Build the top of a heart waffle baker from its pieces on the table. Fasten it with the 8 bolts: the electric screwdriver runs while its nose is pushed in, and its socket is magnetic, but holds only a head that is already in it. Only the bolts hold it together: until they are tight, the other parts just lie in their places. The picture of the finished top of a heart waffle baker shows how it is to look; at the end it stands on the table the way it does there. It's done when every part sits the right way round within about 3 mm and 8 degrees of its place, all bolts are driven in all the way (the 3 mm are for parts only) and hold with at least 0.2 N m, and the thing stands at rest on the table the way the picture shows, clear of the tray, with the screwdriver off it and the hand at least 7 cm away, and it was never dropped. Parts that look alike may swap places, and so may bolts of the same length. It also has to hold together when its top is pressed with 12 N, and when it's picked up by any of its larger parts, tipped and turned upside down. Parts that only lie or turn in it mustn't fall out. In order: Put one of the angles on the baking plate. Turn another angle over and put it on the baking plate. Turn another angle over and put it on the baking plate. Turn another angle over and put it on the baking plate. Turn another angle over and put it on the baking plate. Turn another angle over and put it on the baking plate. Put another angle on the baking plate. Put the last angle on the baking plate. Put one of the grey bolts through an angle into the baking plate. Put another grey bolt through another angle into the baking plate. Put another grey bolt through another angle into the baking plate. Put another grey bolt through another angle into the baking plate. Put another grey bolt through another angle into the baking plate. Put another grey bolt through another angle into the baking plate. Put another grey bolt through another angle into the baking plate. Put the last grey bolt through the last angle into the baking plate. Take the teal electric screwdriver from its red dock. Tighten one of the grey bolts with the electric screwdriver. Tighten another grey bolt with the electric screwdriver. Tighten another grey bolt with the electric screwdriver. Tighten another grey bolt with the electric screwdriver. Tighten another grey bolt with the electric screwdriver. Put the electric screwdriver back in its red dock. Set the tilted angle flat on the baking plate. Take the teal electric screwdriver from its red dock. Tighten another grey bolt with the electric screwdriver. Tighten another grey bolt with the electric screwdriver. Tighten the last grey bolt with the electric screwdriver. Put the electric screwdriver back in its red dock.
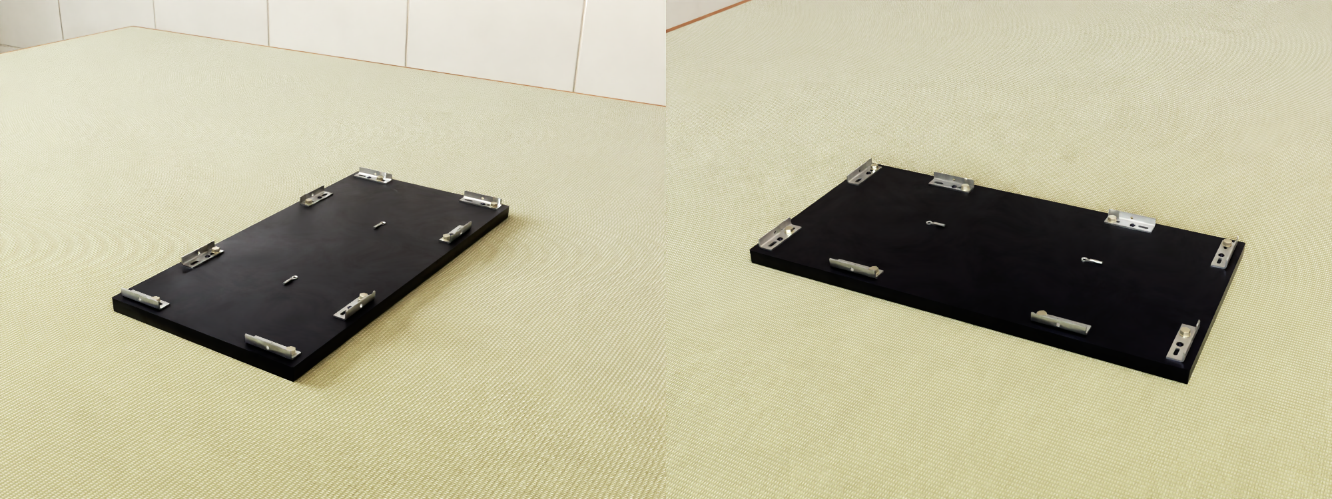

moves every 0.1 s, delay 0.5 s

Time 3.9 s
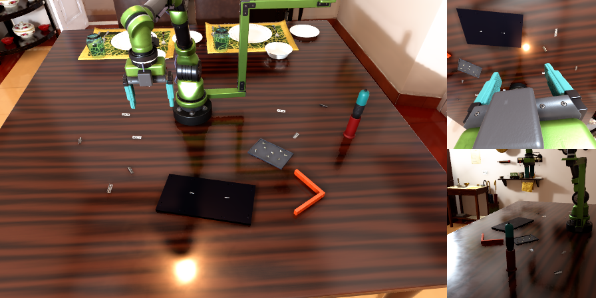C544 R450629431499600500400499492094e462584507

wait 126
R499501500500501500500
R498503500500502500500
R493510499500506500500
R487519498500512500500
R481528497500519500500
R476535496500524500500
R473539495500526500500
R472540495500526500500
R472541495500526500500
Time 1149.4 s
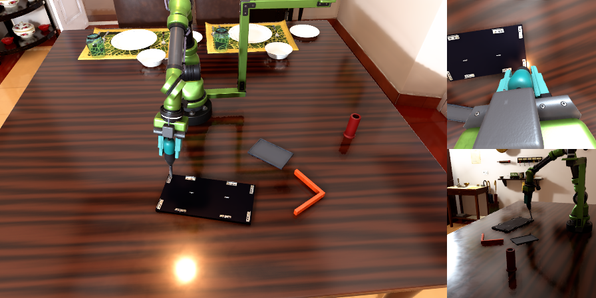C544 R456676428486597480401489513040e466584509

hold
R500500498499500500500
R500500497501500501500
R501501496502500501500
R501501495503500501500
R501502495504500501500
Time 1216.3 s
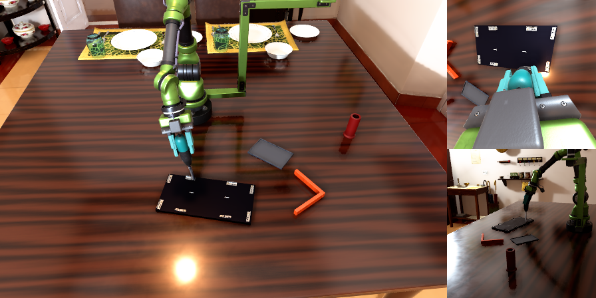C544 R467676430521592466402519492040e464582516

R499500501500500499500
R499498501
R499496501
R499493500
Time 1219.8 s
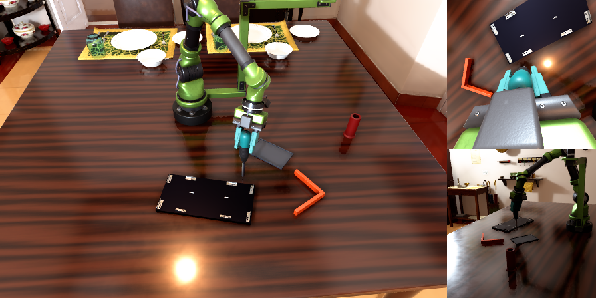C544 R516677435485593467410501543040e479586505

R500501500
hold
hold
R500500500
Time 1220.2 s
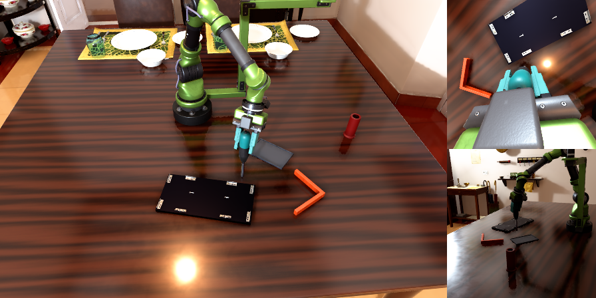C544 R515677435484593467410500543040e479586505

hold
R500500500
hold
R501500500
hold
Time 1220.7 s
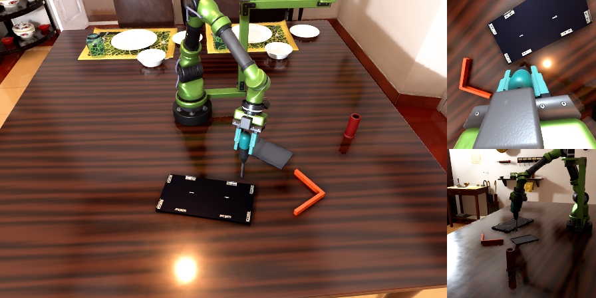C544 R515678435484593467410500543040e480586505

R500500500
hold
hold
R500500500
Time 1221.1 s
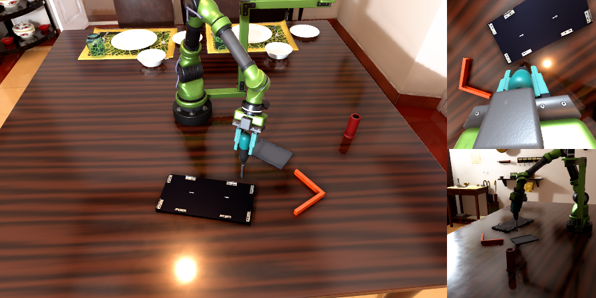C544 R515678435484593468410500543040e480586505

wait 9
R500501500500500500509
hold
hold
hold
hold
R500500500499500500500
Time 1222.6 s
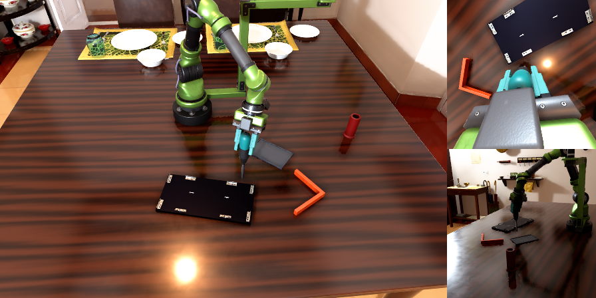C544 R515679435484593467410500543040e480586505

R499500500498500501500
R499500498495500502500
R498500496491500504500
R498499496489500506500
R498499496489501506500
R498499496490501505500
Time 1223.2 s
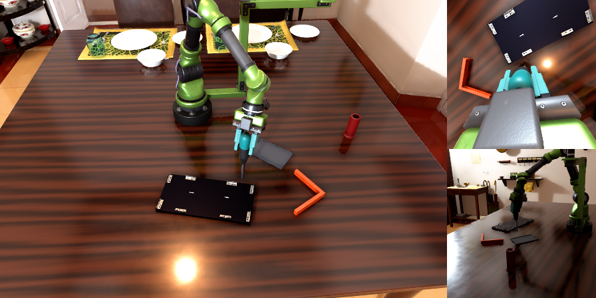C544 R515679435484593467410500543040e480586505

R498499496491500505500
R499499497493500503500
R500499499496500502500
R500500499
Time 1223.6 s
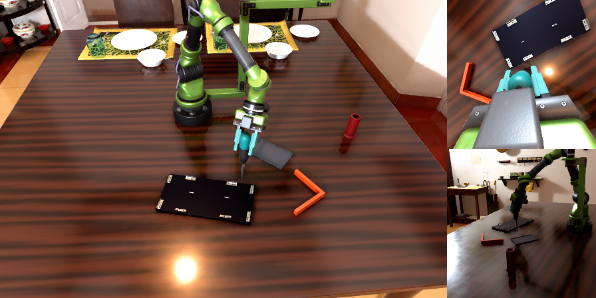C544 R515678434479588456410500543040e481586506

R500500500
hold
hold
hold
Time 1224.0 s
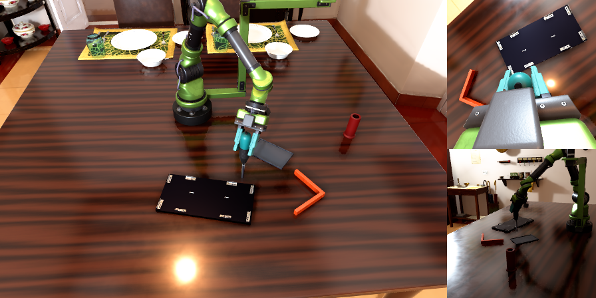C544 R514678432474580446410500544040e483587507

R500500500500500500490
hold
hold
hold
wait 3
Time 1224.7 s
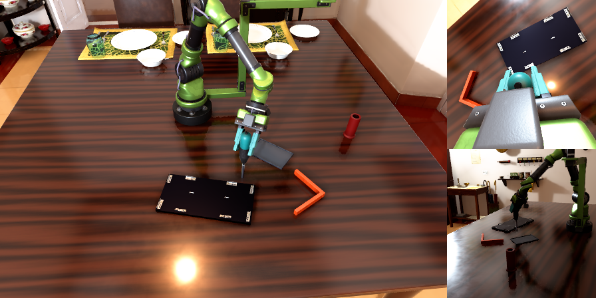C544 R514678432473579444410500544040e484587507

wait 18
R500499500
R499496500
R499490500
R500482500
R504476501501499499500
R510472504503496498500
R520472508506492498500
R532473514509487497500
